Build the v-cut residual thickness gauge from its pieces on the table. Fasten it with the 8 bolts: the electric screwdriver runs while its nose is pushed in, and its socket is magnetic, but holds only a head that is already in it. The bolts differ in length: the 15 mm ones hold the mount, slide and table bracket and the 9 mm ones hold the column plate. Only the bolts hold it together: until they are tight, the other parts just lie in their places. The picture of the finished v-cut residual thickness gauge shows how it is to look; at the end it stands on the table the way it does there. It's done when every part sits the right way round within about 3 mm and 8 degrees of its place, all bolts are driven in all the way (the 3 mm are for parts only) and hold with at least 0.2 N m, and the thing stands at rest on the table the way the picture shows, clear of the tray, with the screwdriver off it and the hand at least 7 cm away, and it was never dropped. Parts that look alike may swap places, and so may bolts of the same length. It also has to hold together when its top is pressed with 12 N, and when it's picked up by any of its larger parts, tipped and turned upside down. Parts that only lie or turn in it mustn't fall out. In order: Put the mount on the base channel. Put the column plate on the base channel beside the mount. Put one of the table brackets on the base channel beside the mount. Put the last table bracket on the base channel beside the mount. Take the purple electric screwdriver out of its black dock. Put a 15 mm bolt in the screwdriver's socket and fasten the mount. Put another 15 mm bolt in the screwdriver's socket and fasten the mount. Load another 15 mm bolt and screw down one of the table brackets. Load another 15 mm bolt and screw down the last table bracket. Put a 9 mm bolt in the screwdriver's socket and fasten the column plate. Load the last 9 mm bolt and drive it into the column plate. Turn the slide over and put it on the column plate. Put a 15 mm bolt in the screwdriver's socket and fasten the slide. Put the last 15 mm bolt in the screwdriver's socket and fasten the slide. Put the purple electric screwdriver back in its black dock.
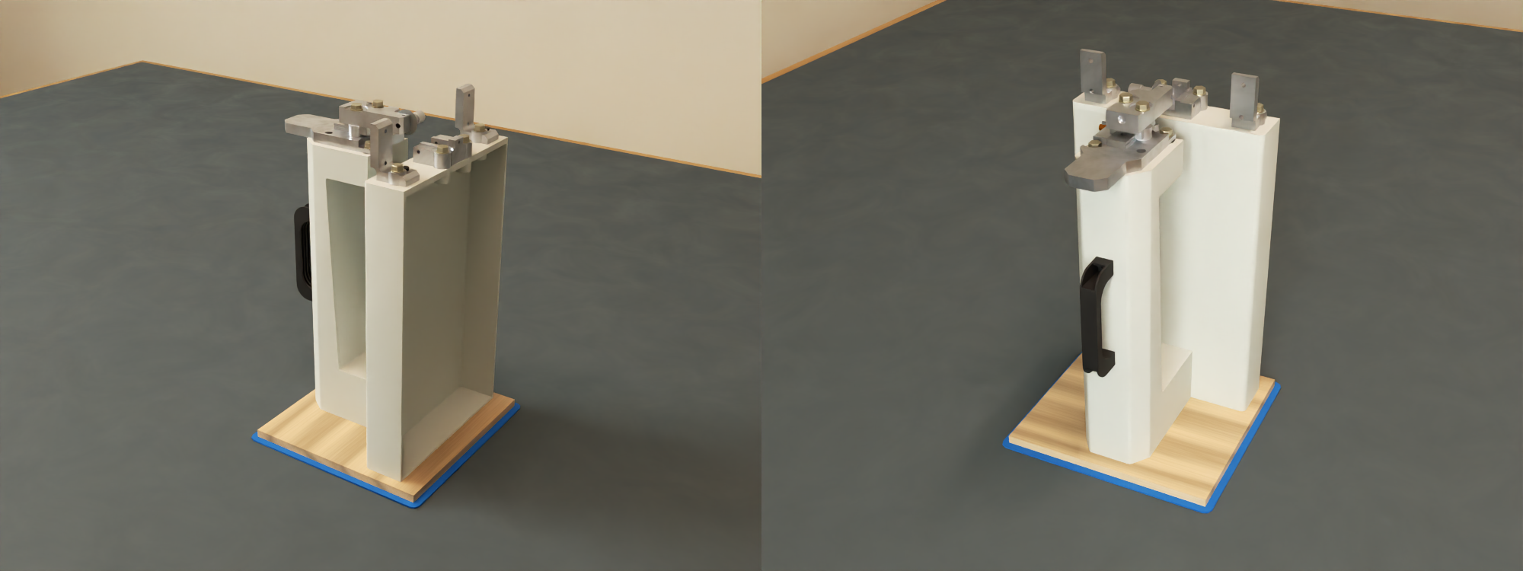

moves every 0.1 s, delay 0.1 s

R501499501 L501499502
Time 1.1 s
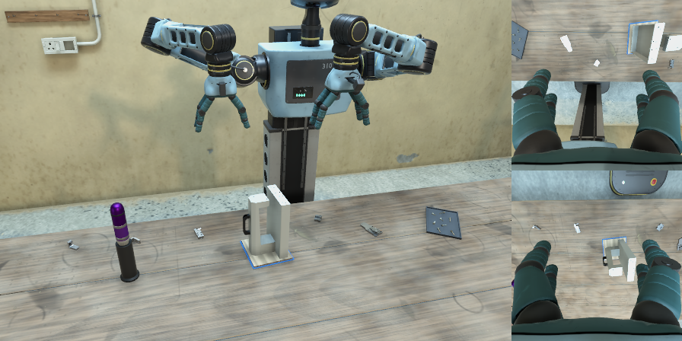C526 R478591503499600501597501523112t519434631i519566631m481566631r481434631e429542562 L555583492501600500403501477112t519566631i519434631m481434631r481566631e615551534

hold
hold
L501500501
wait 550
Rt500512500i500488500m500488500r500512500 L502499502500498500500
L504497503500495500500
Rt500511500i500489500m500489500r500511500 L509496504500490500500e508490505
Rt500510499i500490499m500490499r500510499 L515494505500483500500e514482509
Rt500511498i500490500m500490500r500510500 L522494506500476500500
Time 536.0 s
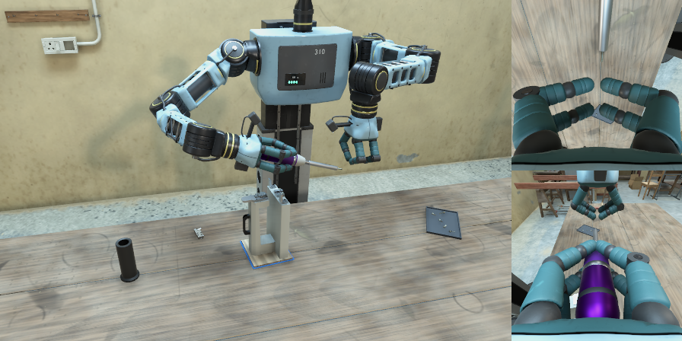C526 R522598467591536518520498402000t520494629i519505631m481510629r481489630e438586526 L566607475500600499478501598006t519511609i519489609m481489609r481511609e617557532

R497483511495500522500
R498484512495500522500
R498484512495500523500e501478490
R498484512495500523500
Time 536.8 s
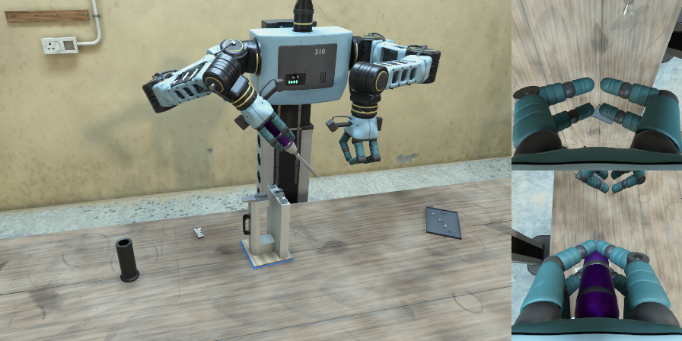C526 R518589474560580511521497402000t520493629i519505631m481510629r481489630e438572521 L566607475500600499478501598006t519511609i519489609m481489609r481511609e617556531

R498486513495500523500
R499486514495499523500
R498487514496499523500
R498489515496500523500e518481485
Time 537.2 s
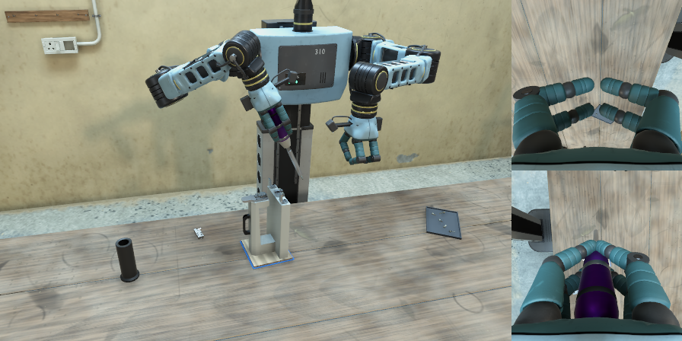C526 R517586478536593505522497403000t520493629i519505631m481510629r481489630e443567516 L566607475500600499478501598006t519511609i519489609m481489609r481511609e617556531

R498491514496500522500e515478488
R498494513496500520500e513477490
R499498511496500517500e511480493
R499503509497500513500
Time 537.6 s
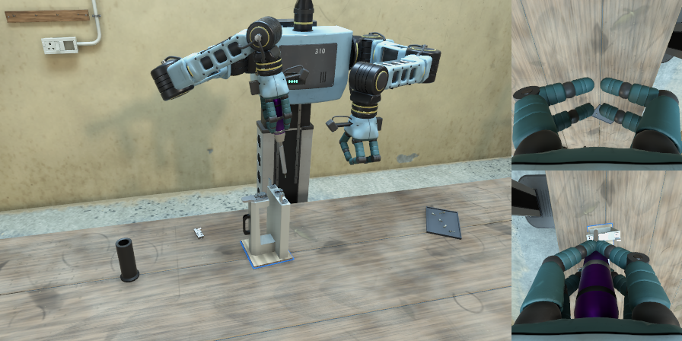C526 R515583482514599501522498403000t520493629i519505631m481510629r481489630e446561513 L566607475500600499478501598006t519511609i519489609m481489609r481511609e617556531

R500507507499500508500e504491498
R500510505500500504500 Le499504500
R501509503e498495501
R501508501
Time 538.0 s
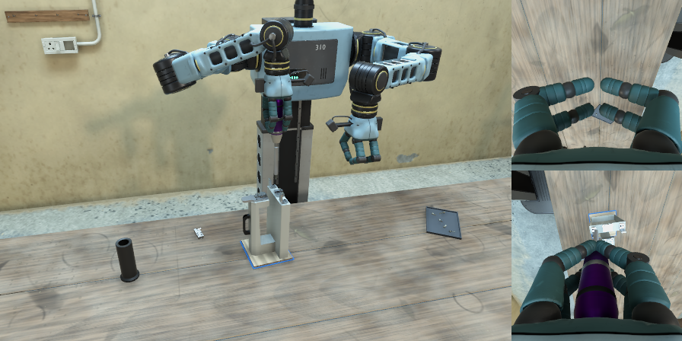C526 R514586484502600499522498403000t520493629i519505631m481510629r481489630e448558512 L566606475500600499478501598006t519511609i519489609m481489609r481511609e617555531

Re498491502
Le499504500
R501499502e500497501
Le498507500
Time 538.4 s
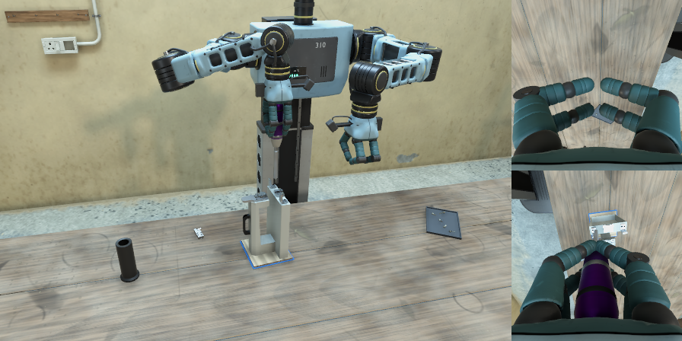C526 R514588484501600499523499403000t520493629i519505631m481510629r481489630e447557512 L566606475500600499478501598006t519511609i519489609m481489609r481511609e617555531

hold
hold
R500499502
hold
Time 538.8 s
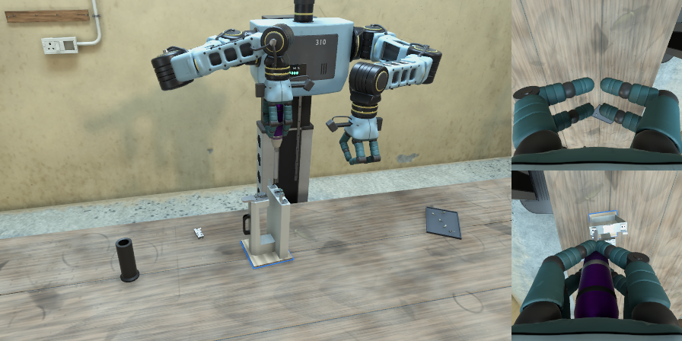C526 R514588484501600499523499403000t520493629i519505631m481510629r481489630e447556513 L566607475500600499478501598006t519511609i519489609m481489609r481511609e617556532

hold
hold
hold
hold
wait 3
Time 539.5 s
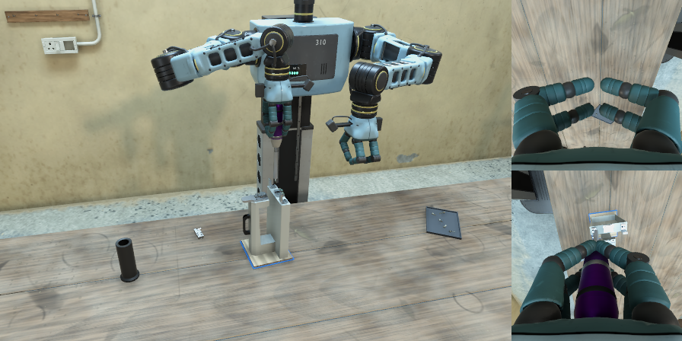C526 R514588484501600499523499403000t520493629i519505631m481510629r481489630e447556513 L566607475500600499478501598006t519511609i519489609m481489609r481511609e617556532

hold
hold
hold
hold
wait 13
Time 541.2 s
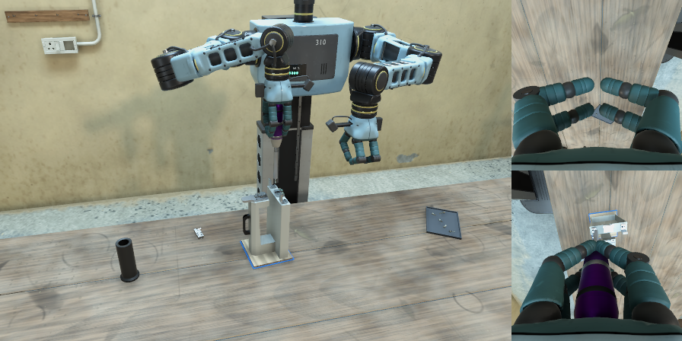C526 R514588484501600499523499403000t520493629i519505631m481510629r481489630e447556513 L566607475500600499478501598006t519511609i519489609m481489609r481511609e617556532

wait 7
R500499502
R499499503e498495501
R498501503
R499502503e496493502
R499502503
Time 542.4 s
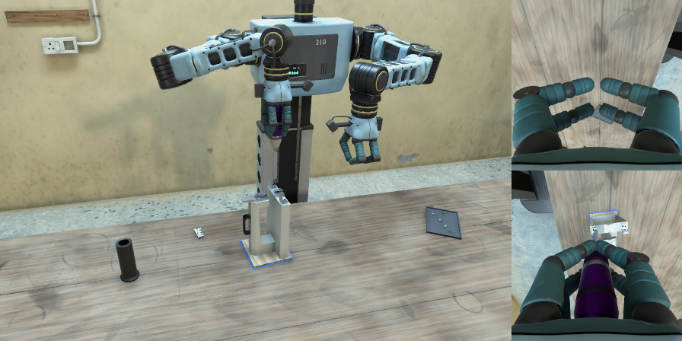C526 R514588484501600499523499403000t520493629i519505631m481510629r481489630e446555513 L566607475500600499478501598006t519511609i519489609m481489609r481511609e617556532

R500501502
hold
hold
hold
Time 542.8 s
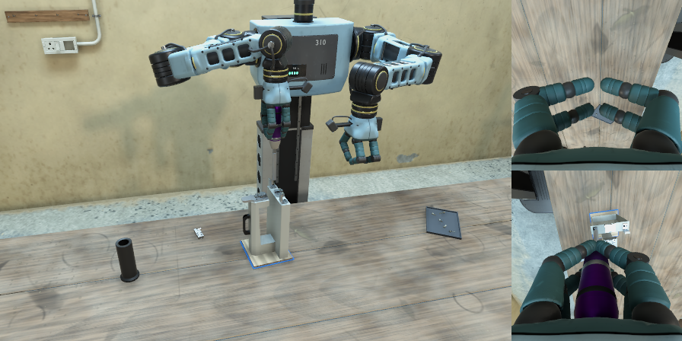C526 R513590484501600499523499403000t520493629i519505631m481510629r481489630e445554514 L566607475500600499478501598006t519511609i519489609m481489609r481511609e617556532

hold
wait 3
R501499501
R501500501
hold
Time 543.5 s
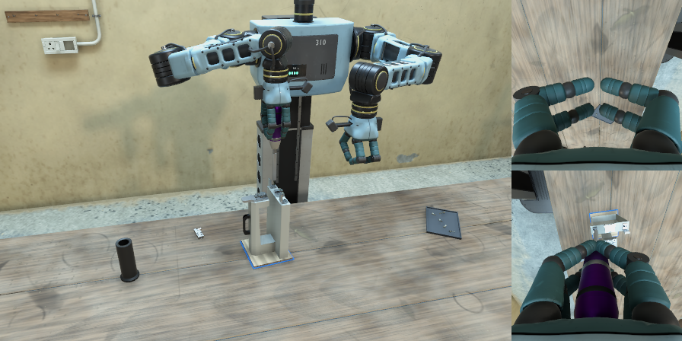C526 R514590484501600499523499403000t520493629i519505631m481510629r481489630e445554514 L566607475500600499478501598006t519511609i519489609m481489609r481511609e617556532

R501501502
R501501502
R501502502
R501503502
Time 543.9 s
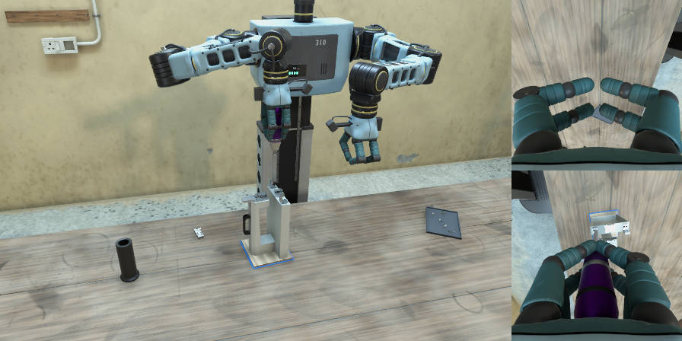C526 R514591484501600499523499403000t520493629i519505631m481510629r481489630e445554514 L566607475500600499478501598006t519511609i519489609m481489609r481511609e617556532

R500503502
R500503501
R500502501
hold
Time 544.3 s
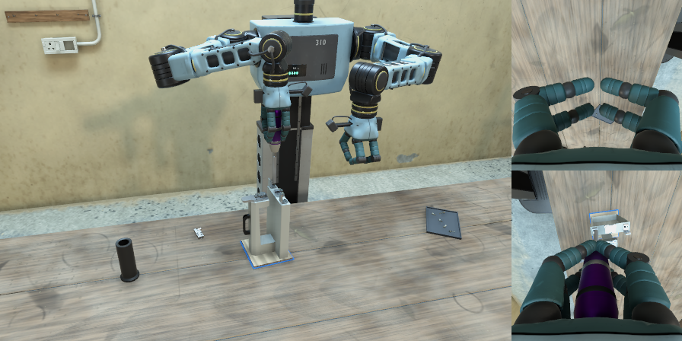C526 R513592484501600499523499403000t520493629i519505631m481510629r481489630e445555514 L566607475500600499478501598006t519511609i519489609m481489609r481511609e617556532

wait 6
R501499502
R501501502
R501502502
hold
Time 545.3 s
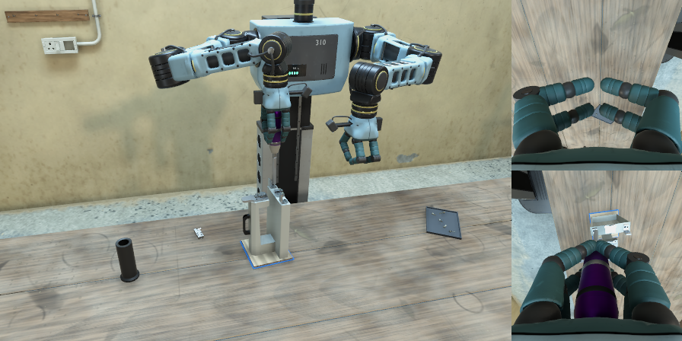C526 R513593484501600499523499403000t520493629i519505631m481510629r481489630e445555514 L566607475500600499478501598006t519511609i519489609m481489609r481511609e617556532

R501502501
hold
hold
hold
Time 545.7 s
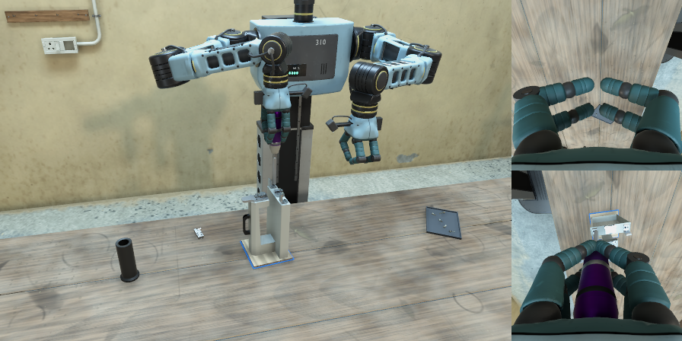C526 R514593484501600499523498403000t520493629i519505631m481510629r481489630e445555514 L566607475500600499478501598006t519511609i519489609m481489609r481511609e617556531

hold
hold
R500502501
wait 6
R500502501
hold
hold
R501503502
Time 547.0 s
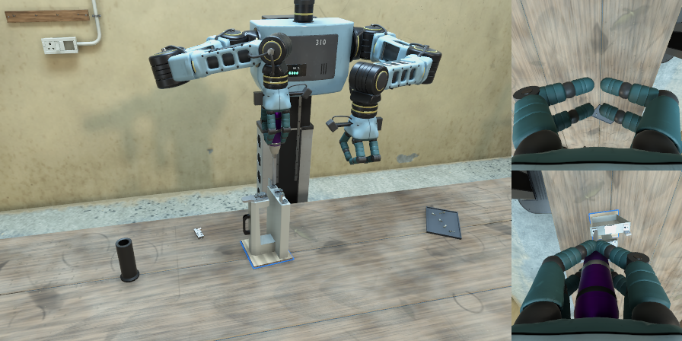C526 R513593484501600499523498403000t520494629i519505631m481510629r481489630e445555514 L566607475500600499478501598006t519511609i519489609m481489609r481511609e617556531

hold
hold
hold
hold
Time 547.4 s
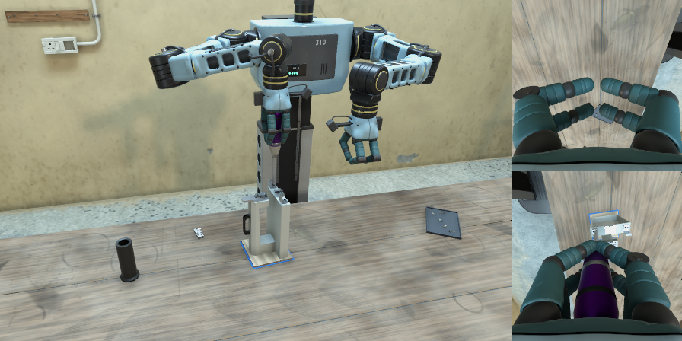C526 R514593484501600499523498403000t520493629i519505631m481510629r481489630e445555514 L566607475500600499478501598006t519511609i519489609m481489609r481511609e617556531

R500503501
hold
hold
hold
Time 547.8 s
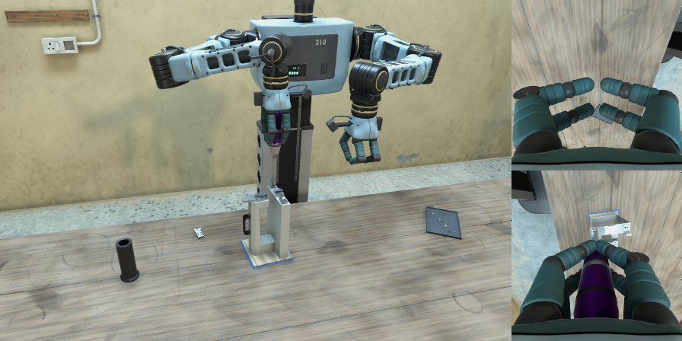C526 R514594484501600499523498403000t520493629i519505631m481510629r481489630e445555514 L566607475500600499478501598006t519511609i519489609m481489609r481511609e617556531

hold
hold
hold
hold
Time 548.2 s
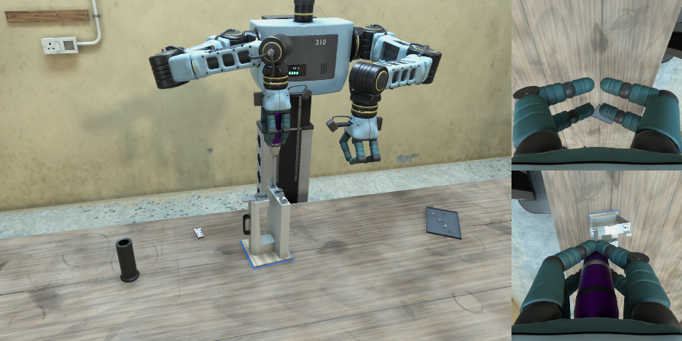C526 R514594484501600499523498403000t520493629i519505631m481510629r481489630e445555514 L566607475500600499478501598006t519511609i519489609m481489609r481511609e617556531

hold
hold
R500503501
hold
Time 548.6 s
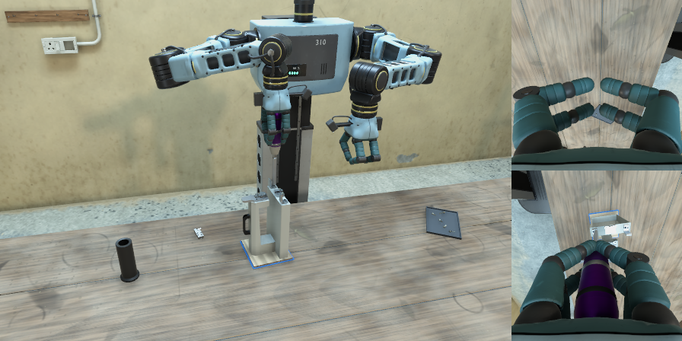C526 R514594484502600499523498403000t520493629i519505631m481510629r481489630e445556514 L566607475500600499478501598006t519511609i519489609m481489609r481511609e617556531

hold
hold
hold
hold
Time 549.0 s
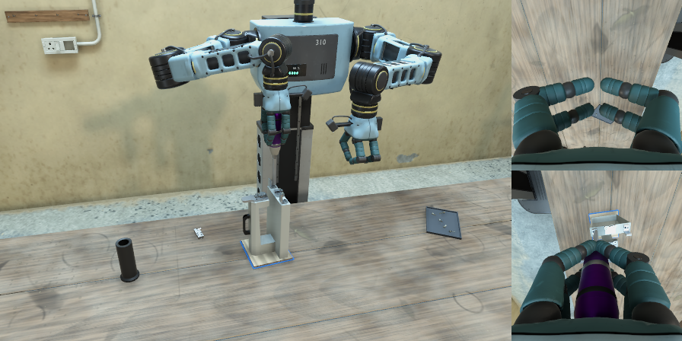C526 R514594484502600499523498403000t520493629i519505631m481510629r481489630e445556514 L566607475500600499478501598006t519511609i519489609m481489609r481511609e617556531

hold
R500503502
hold
hold
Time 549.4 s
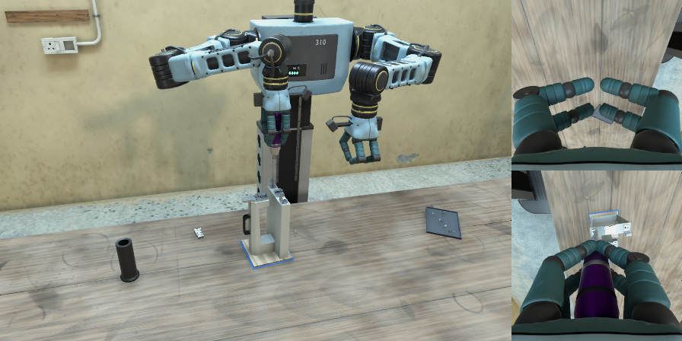C526 R514594484502600499523498403000t520494629i519505631m481510629r481489630e445556514 L566607475500600499478501598006t519511609i519489609m481489609r481511609e617556531

R501503501
hold
hold
R500503501
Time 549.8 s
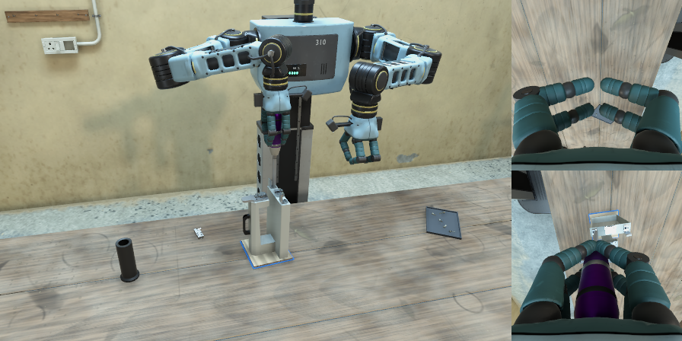C526 R514594484502600499523498403000t520493629i519505631m481510629r481489630e445556514 L566607475500600499478501598006t519511609i519489609m481489609r481511609e617556531

hold
hold
R500503502
hold
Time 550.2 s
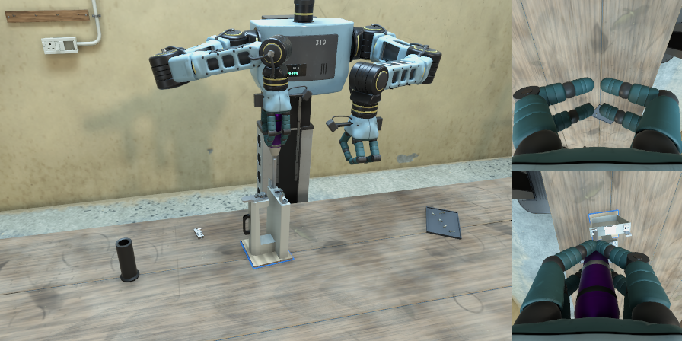C526 R514594484501600499523498403000t520494629i519505631m481510629r481489630e445556514 L566607475500600499478501598006t519511609i519489609m481489609r481511609e617556531

hold
hold
R500503501
hold
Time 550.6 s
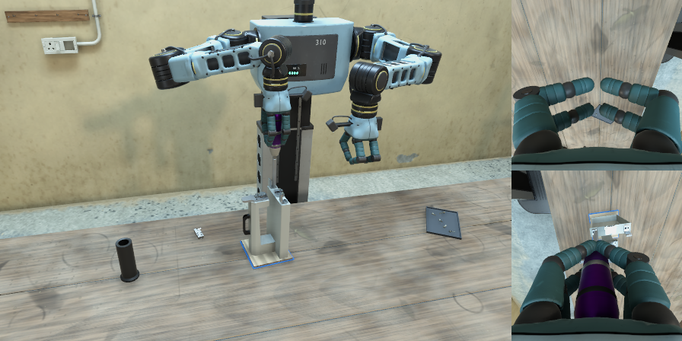C526 R514594484502600499523498403000t520494629i519505631m481510629r481489630e445556514 L566607475500600499478501598006t519511609i519489609m481489609r481511609e617556531

hold
R500503502
hold
hold
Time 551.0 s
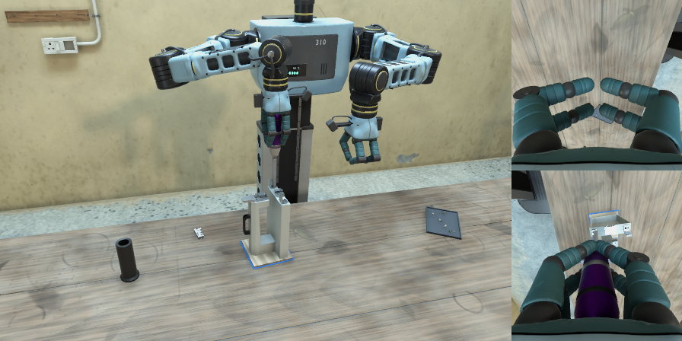C526 R514595484502600499523498403000t520494629i519505631m481510629r481489630e445556514 L566607475500600499478501598006t519511609i519489609m481489609r481511609e617556531

hold
hold
hold
hold
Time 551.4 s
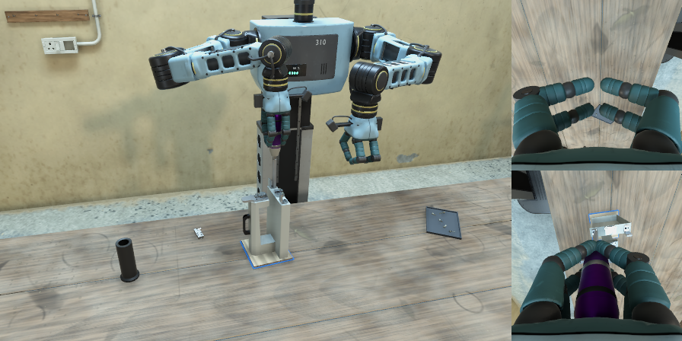C526 R514595484502600499523498403000t520494629i519505631m481510629r481489630e444556514 L566607475500600499478501598006t519511609i519489609m481489609r481511609e617556531

hold
hold
hold
hold
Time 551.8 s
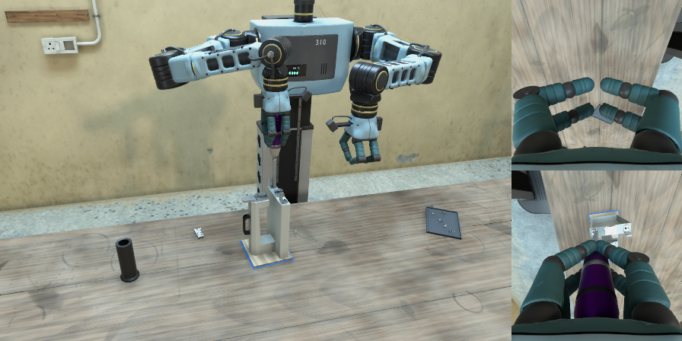C526 R514595484502600499523498403000t520493630i519504630m481511630r481490630e444556514 L566607475500600499478501598006t519511609i519489609m481489609r481511609e617556531

hold
R500503502
hold
hold
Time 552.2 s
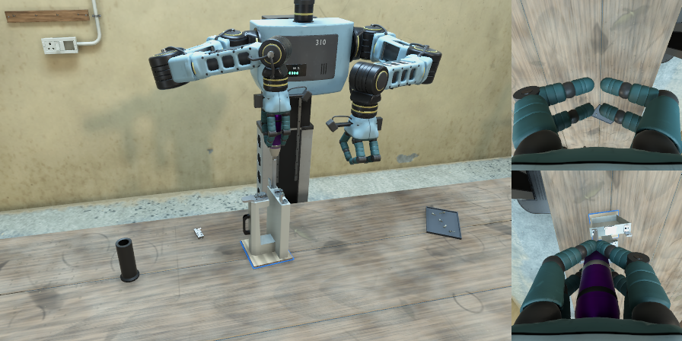C526 R514595484502600498523498403000t520494629i519505631m481510629r481489630e444556514 L566607475500600499478501598006t519511609i519489609m481489609r481511609e617556531

hold
hold
hold
hold
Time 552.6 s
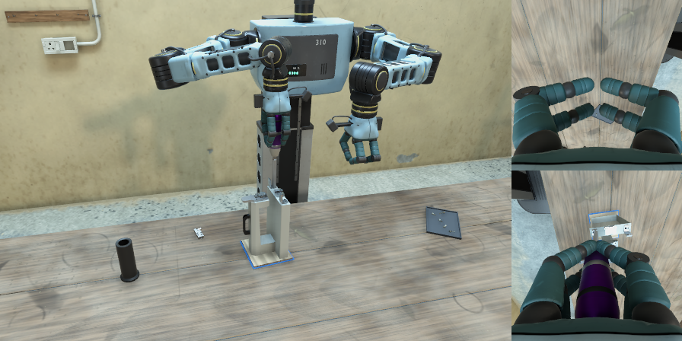C526 R514595484502600498523498403000t520494629i519505631m481510629r481489630e444556514 L566607475500600499478501598006t519511609i519489609m481489609r481511609e617556531

hold
hold
hold
hold
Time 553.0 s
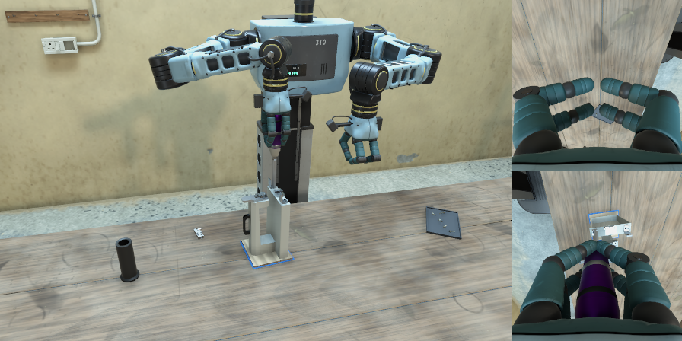C526 R514595484502600498523498403000t520494629i519505631m481510629r481489630e444556514 L566607475500600499478501598006t519511609i519489609m481489609r481511609e617556531

hold
hold
hold
hold
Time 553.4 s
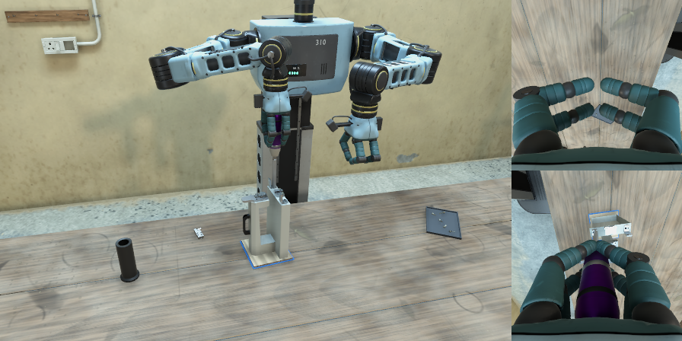C526 R514595484502600498523498403000t520494629i519505631m481510629r481489630e444556514 L566607475500600499478501598006t519511609i519489609m481489609r481511609e617556531

hold
hold
hold
hold
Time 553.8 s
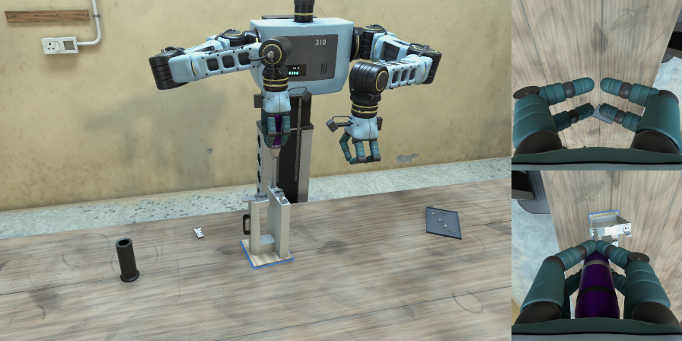C526 R514595484502600498523498403000t520494629i519505631m481510629r481489630e444556514 L566607475500600499478501598006t519511609i519489609m481489609r481511609e617556531

hold
hold
hold
hold
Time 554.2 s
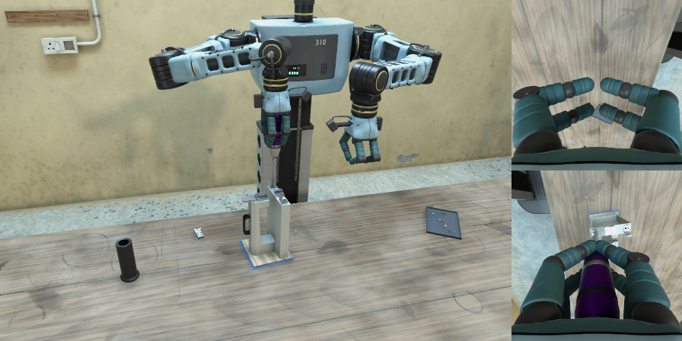C526 R514595484502600498523498403000t520494629i519505631m481510629r481489630e444556514 L566607475500600499478501598006t519511609i519489609m481489609r481511609e617556531

hold
hold
hold
hold
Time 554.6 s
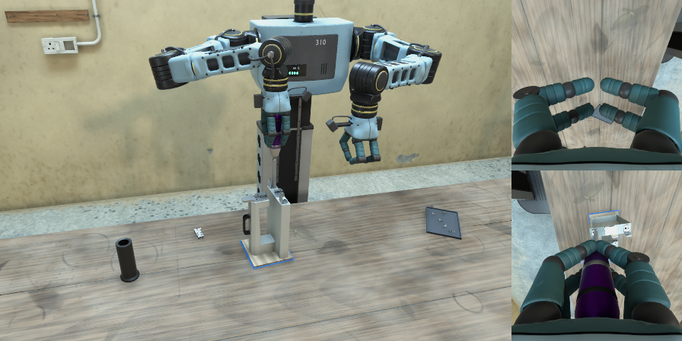C526 R514595484502600498523498403000t520494629i519505631m481510629r481489630e444556514 L566607475500600499478501598006t519511609i519489609m481489609r481511609e617556531

hold
hold
hold
hold
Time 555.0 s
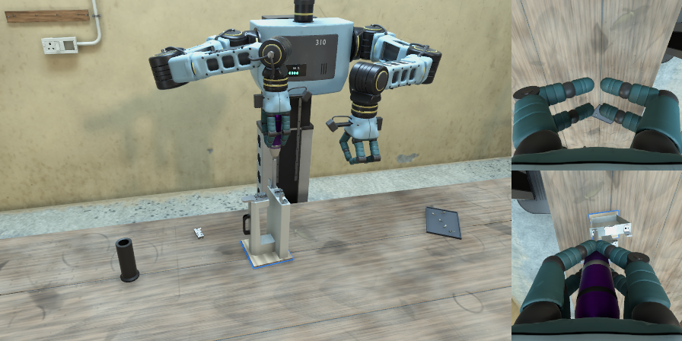C526 R514595484502600498523498403000t520494629i519505631m481510629r481489630e444556514 L566607475500600499478501598006t519511609i519489609m481489609r481511609e617556531

hold
hold
hold
hold
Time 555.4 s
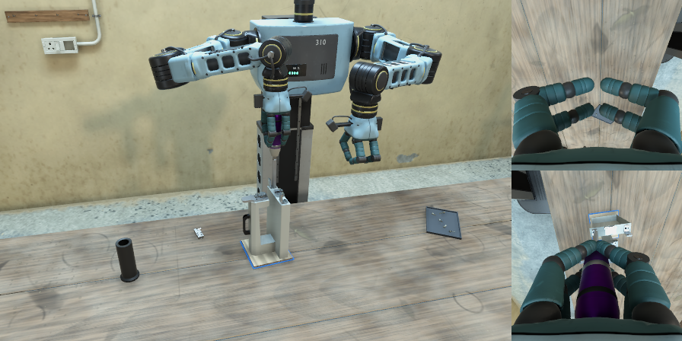C526 R514595484502600498523498403000t520494629i519505631m481510629r481489630e444556514 L566607475500600499478501598006t519511609i519489609m481489609r481511609e617556531

hold
hold
hold
hold
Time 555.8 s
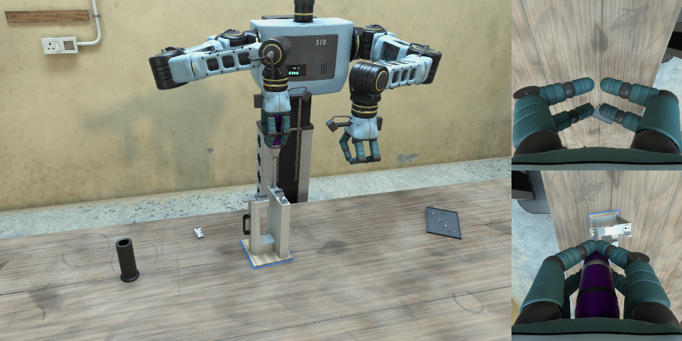C526 R514595484502600498523498403000t520494629i519505631m481510629r481489630e444556514 L566607475500600499478501598006t519511609i519489609m481489609r481511609e617556531

hold
hold
hold
hold
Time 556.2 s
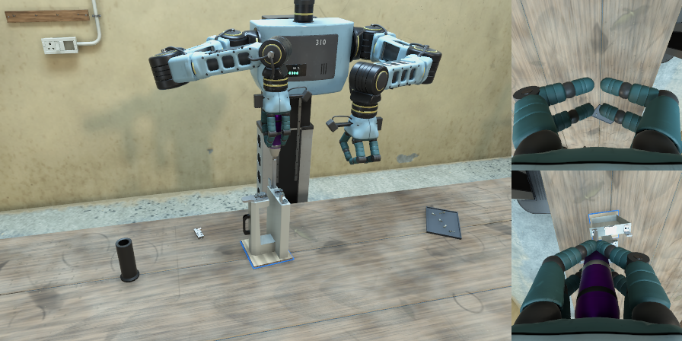C526 R514595484502600498523498403000t520494629i519505631m481510629r481489630e444556514 L566607475500600499478501598006t519511609i519489609m481489609r481511609e617556531

hold
hold
hold
hold
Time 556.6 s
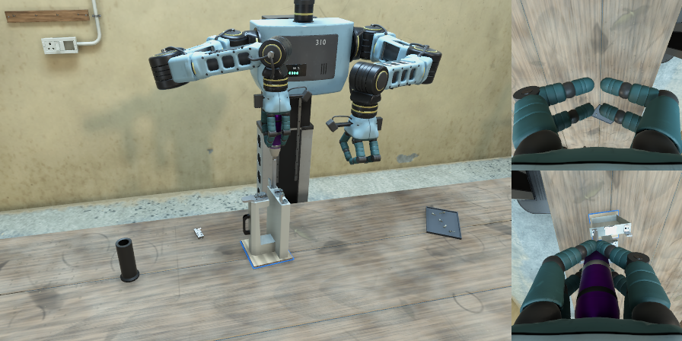C526 R514595484502600498523498403000t520494629i519505631m481510629r481489630e444556514 L566607475500600499478501598006t519511609i519489609m481489609r481511609e617556531

hold
hold
hold
hold
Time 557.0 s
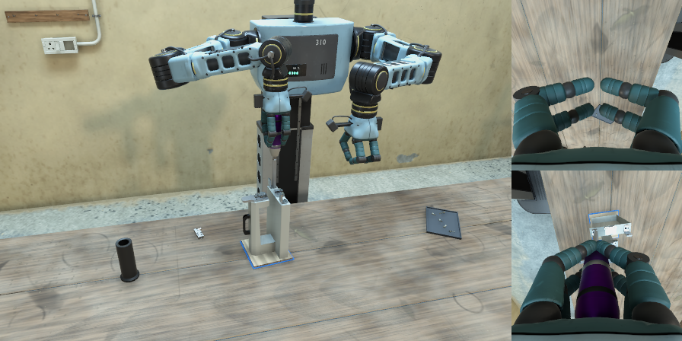C526 R514595484502600498523498403000t520494629i519505631m481510629r481489630e444556514 L566607475500600499478501598006t519511609i519489609m481489609r481511609e617556531

hold
hold
hold
hold
